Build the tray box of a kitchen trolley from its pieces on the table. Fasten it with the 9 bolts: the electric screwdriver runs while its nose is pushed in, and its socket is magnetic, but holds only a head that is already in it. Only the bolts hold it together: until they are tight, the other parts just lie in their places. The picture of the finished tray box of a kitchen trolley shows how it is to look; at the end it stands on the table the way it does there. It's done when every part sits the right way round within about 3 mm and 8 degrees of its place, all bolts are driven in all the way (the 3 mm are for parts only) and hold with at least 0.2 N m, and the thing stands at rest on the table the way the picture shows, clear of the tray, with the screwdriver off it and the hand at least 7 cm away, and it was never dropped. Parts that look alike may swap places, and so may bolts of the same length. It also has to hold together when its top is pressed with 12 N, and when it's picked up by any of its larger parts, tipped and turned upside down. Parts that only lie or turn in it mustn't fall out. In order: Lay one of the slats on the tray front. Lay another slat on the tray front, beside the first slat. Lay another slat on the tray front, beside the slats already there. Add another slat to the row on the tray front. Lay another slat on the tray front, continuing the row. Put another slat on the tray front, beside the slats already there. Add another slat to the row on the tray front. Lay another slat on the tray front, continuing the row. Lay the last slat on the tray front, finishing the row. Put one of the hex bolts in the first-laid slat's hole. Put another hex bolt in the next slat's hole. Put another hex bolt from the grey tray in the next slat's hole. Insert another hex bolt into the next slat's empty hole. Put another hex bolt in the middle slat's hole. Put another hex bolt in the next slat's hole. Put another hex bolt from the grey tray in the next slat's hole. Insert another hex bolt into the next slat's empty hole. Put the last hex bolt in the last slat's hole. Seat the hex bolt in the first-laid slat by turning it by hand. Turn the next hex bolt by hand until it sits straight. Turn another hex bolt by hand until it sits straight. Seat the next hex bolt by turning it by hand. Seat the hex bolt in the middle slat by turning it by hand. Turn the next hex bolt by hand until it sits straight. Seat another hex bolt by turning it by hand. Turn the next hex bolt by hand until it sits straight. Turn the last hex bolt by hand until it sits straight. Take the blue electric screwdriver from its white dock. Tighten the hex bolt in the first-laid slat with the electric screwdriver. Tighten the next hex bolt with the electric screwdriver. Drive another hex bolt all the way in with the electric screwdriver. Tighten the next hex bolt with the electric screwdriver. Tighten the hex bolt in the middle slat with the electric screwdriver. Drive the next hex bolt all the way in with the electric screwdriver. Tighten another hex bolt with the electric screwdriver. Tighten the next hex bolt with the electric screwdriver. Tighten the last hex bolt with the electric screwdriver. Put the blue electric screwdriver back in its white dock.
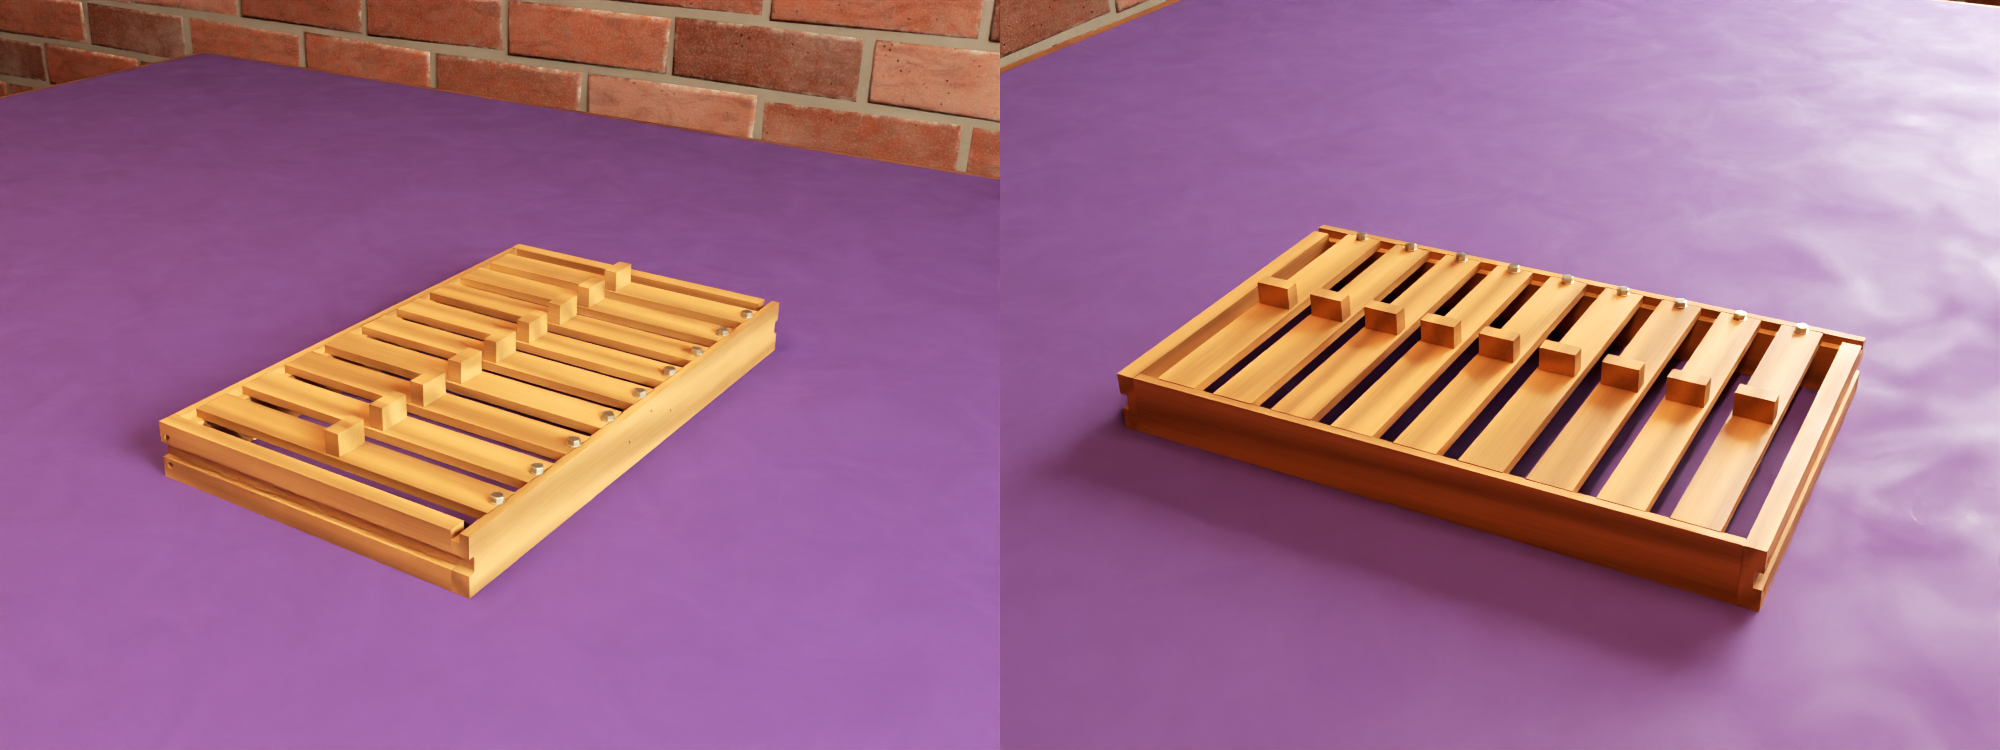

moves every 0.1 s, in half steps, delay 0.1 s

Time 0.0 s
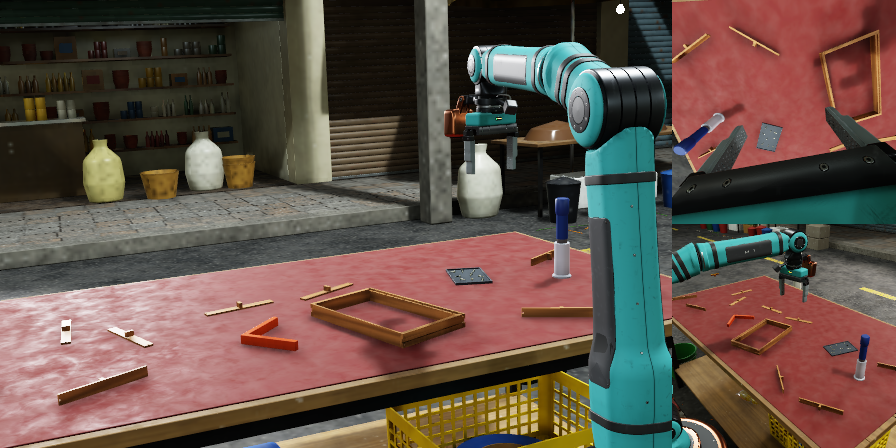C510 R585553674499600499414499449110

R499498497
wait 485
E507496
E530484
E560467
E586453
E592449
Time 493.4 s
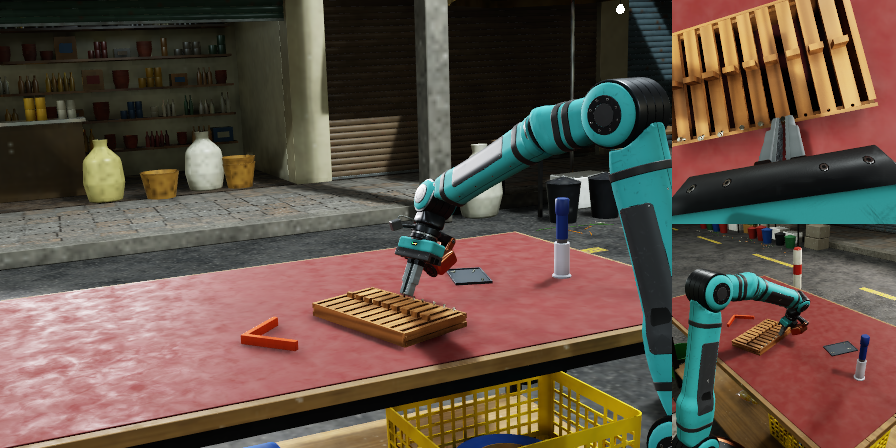C510 R534623676464589471438501579006

hold
hold
hold
hold
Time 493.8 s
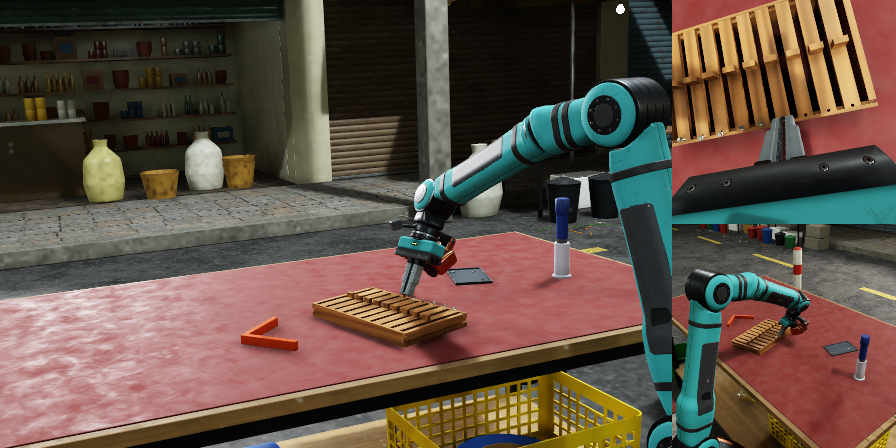C510 R534623676464589471438501579006

hold
hold
hold
hold
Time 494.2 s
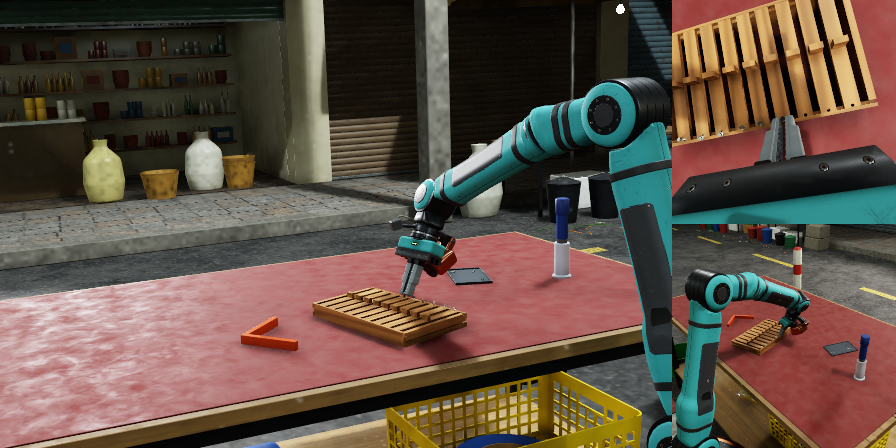C510 R534623676464589471438501579006

hold
hold
hold
hold
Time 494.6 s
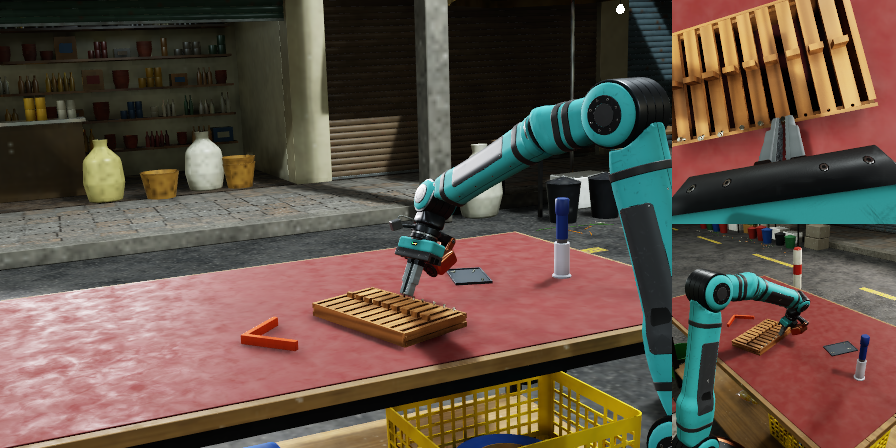C510 R534623676464589471438501579006

hold
hold
hold
hold
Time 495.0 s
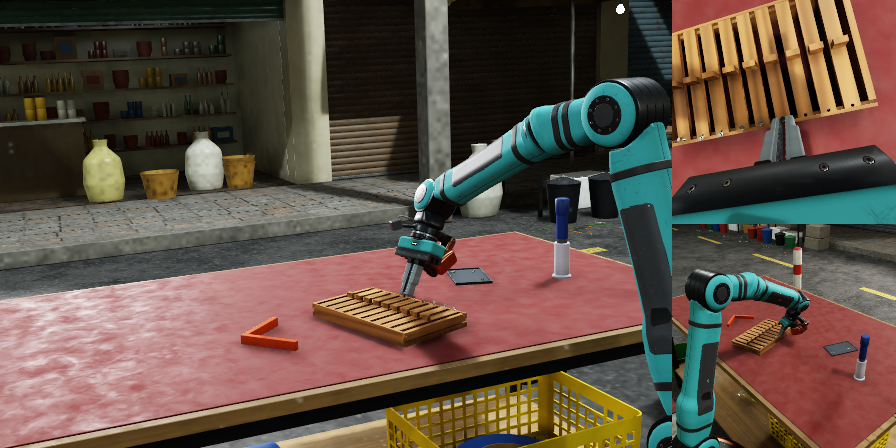C510 R534623676464589471438501579006

hold
hold
hold
hold
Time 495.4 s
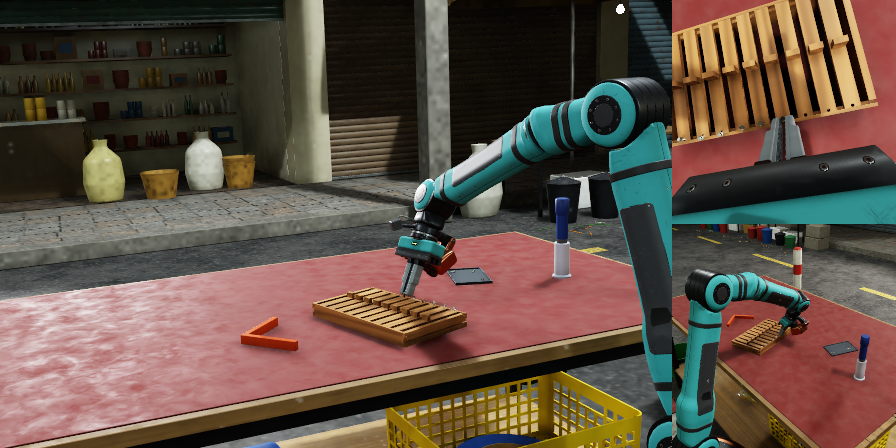C510 R534623676464589471438501579006

hold
hold
hold
hold
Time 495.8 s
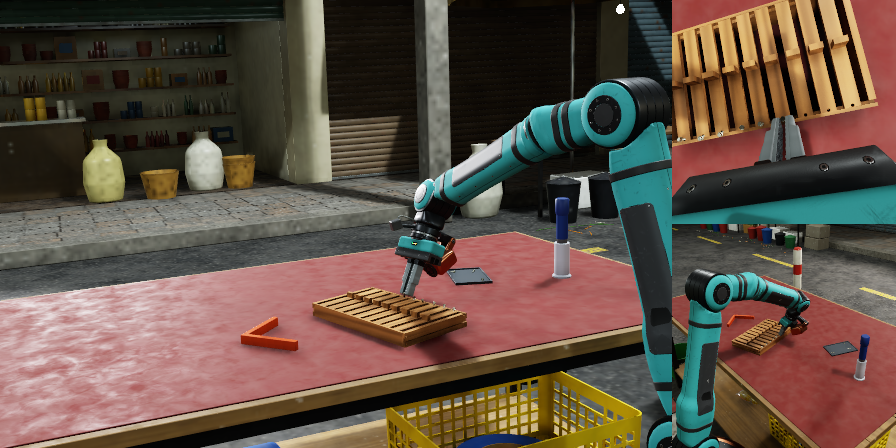C510 R534623676464589471438501579006

hold
hold
hold
hold
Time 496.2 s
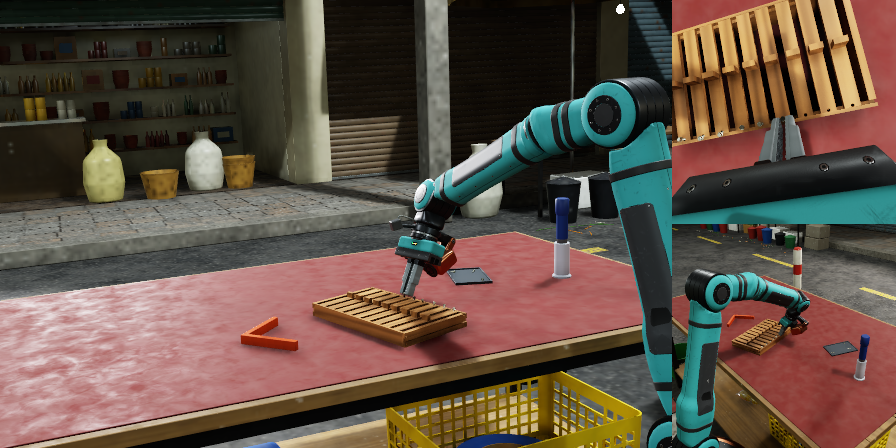C510 R534623676464589471438501579006

hold
hold
hold
hold
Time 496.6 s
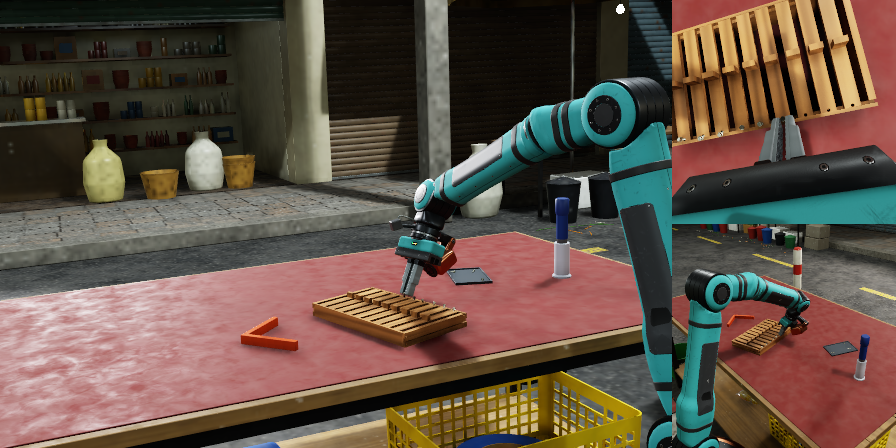C510 R534623676464589471438501579006

hold
hold
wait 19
R501498498500500500514
R501498498500500500506
